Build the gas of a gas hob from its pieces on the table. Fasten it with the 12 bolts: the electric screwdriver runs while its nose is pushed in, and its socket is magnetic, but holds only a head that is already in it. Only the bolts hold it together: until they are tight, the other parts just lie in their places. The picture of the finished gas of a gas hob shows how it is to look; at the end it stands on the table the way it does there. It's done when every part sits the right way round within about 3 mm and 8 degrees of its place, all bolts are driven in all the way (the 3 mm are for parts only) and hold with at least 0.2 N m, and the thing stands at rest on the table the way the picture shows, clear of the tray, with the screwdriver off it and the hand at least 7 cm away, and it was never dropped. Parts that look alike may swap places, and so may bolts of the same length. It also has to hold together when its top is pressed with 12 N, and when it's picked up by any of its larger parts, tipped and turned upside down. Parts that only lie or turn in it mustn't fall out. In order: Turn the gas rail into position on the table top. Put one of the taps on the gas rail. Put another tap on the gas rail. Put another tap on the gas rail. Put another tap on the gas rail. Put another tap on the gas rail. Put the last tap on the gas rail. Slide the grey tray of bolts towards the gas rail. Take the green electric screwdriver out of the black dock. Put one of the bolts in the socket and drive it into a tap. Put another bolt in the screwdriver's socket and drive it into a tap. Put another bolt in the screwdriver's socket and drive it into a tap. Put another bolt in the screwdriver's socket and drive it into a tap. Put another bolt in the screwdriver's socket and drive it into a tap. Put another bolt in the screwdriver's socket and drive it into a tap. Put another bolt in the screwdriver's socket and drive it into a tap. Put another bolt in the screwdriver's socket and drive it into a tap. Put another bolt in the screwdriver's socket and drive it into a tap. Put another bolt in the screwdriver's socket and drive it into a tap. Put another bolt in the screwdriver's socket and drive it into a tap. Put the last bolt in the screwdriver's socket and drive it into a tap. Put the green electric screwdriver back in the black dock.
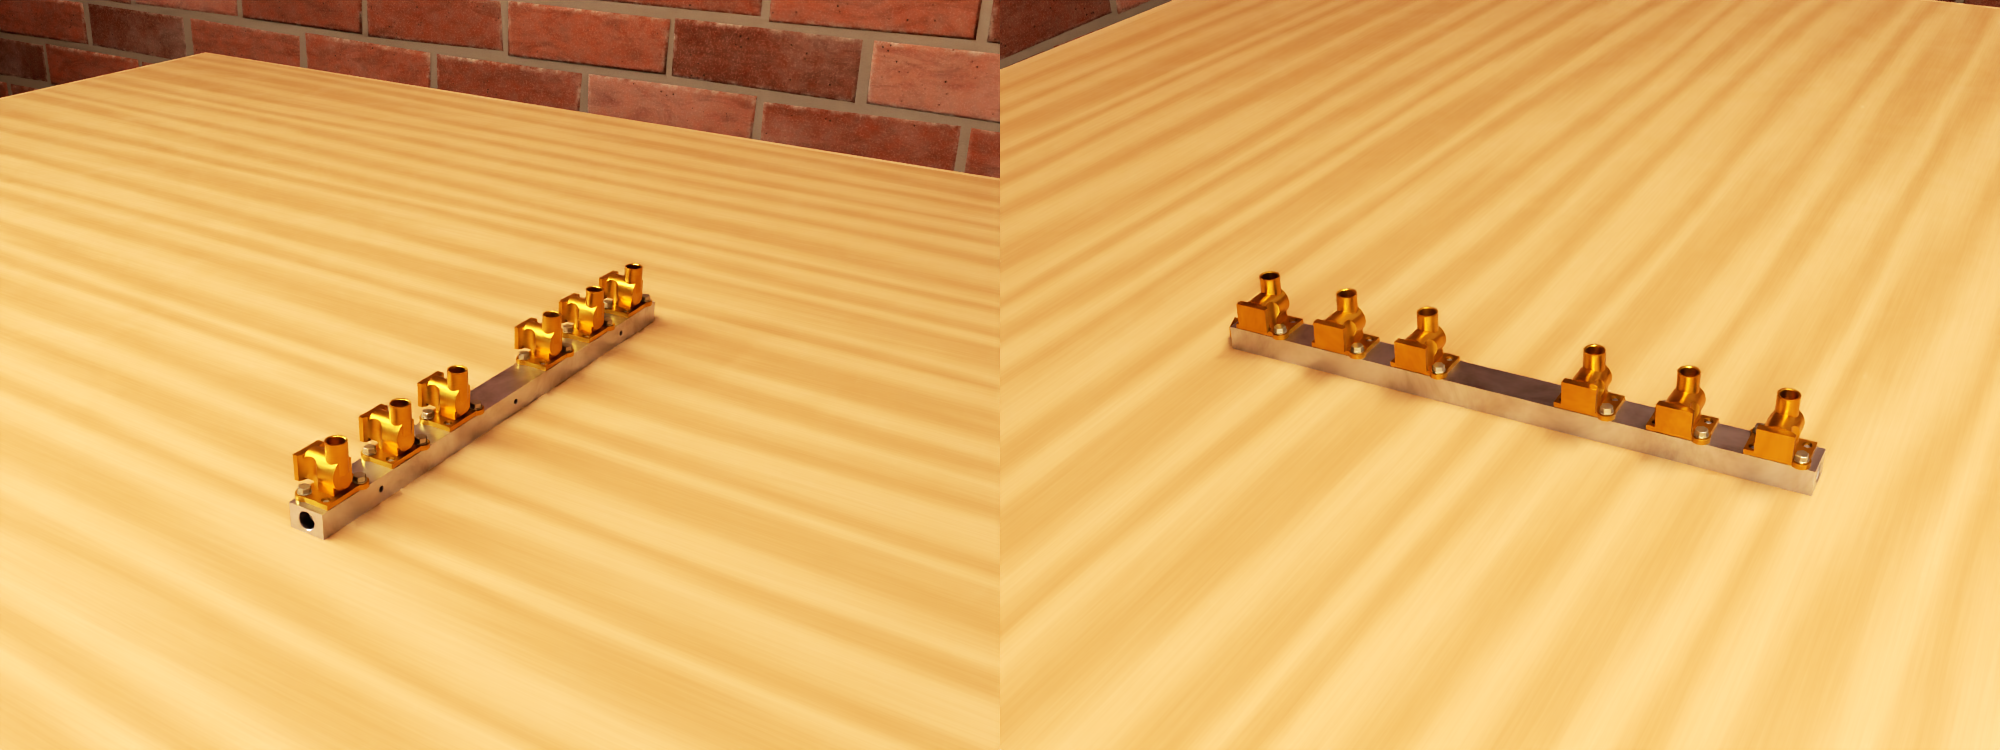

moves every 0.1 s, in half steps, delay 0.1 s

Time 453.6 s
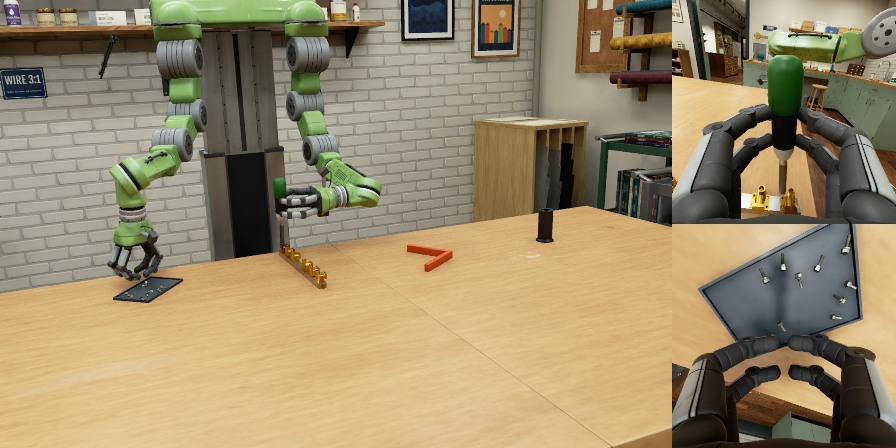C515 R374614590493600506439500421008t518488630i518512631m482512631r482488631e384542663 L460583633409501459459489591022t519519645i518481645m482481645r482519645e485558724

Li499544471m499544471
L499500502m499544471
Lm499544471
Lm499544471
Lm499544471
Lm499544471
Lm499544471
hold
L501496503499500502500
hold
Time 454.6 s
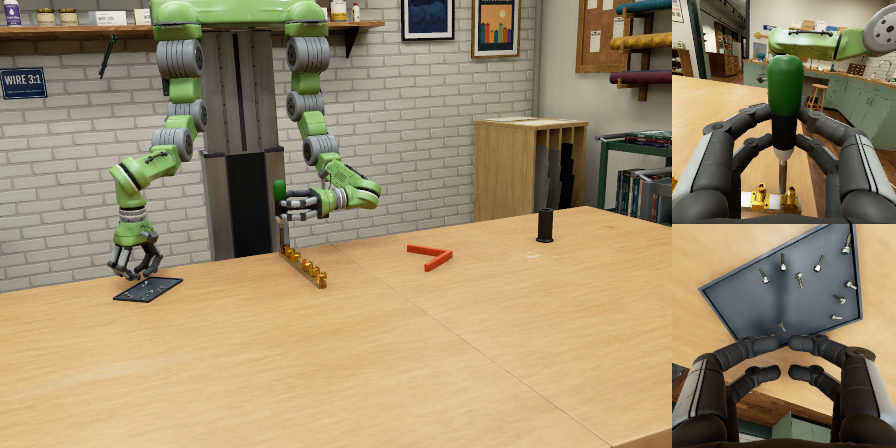C515 R374614590493600506439500421008t518488630i518512631m482512631r482488631e384542663 L460585633409501459459489591022t519519645i518481645m482481645r482519645e485558724

L499498502
hold
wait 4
L501498503
L501502503
L501504503
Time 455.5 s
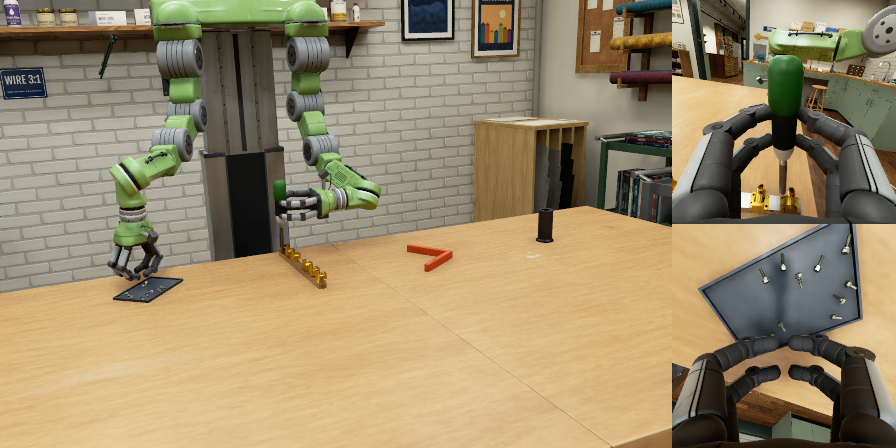C515 R374614590493600506439500421008t518488630i518512631m482512631r482488631e384542663 L460585633409501459459489591022t519519645i518481645m482481645r482519645e485558723

L500504500
L503500499
L504500501
L504498506
L499498504
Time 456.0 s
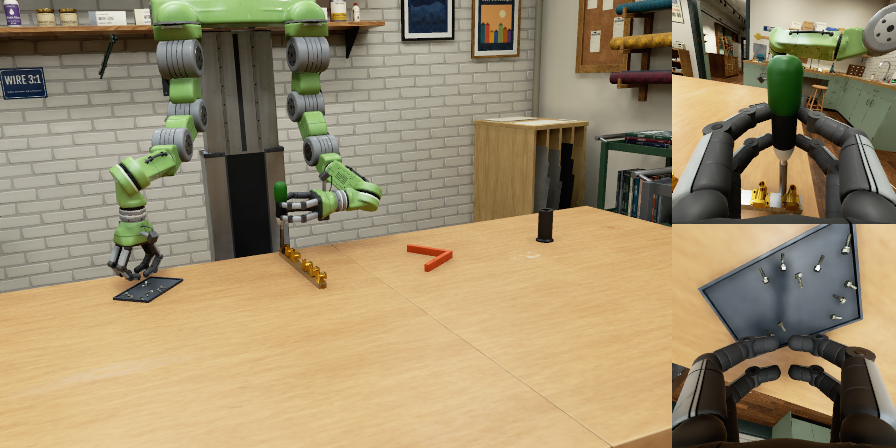C515 R374614590493600506439500421008t518488630i518512631m482512631r482488631e384542663 L461586633409501459459488591022t519519645i518481645m482481645r482519646e485558723

L496500500
L496500500498500499500
L500500500
L502498501
hold
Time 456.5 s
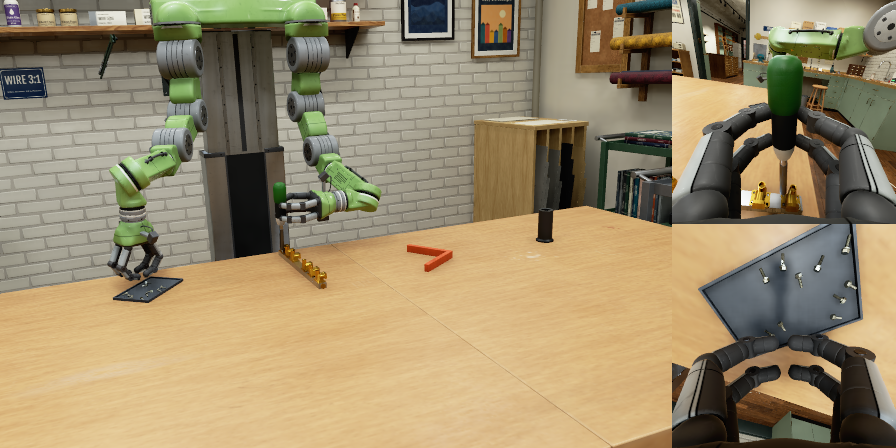C515 R374614590492600506439500421008t518488630i518512631m482512631r482488631e384542663 L460586632409501459459489591022t519519645i518481645m482481645r482519645e485558723

Lt499470484
hold
hold
Lt500470484
hold
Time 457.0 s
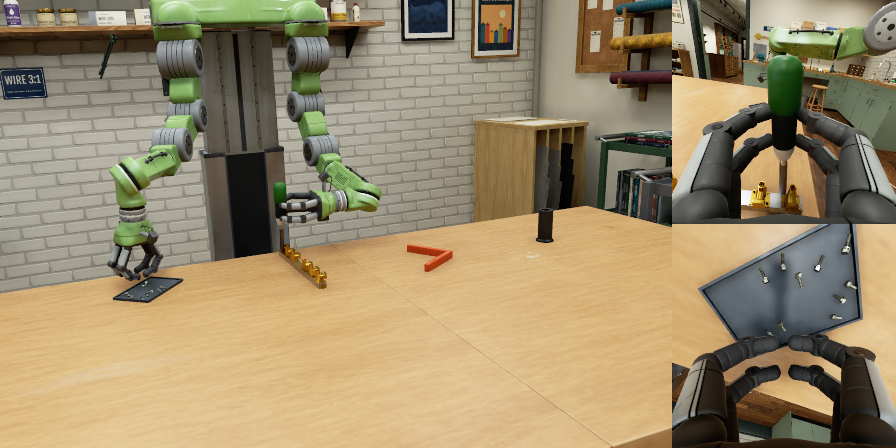C515 R374614590493600506439500421008t518488630i518512631m482512631r482488631e384542663 L460586632409501459459489591022t518519645i518481645m482481645r482519645e485558723

hold
hold
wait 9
L500498504496500500500
L498498510493500497500
L495498513491500496500
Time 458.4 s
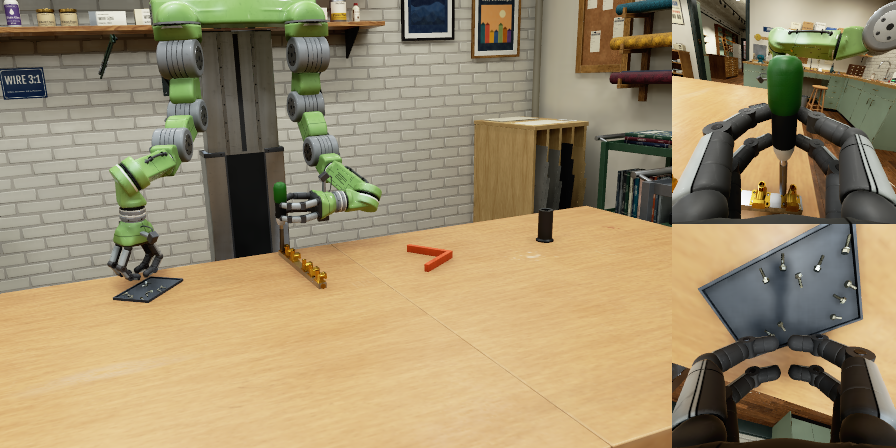C515 R374614590492600506439500421008t518488630i518512631m482512631r482488631e384542663 L460586633409500459459491591022t518519645i518481645m482481645r482519645e485558724

L494498515487500495500
L496500516487500495500
L496500516489500496500
L496498511493500497500
hold
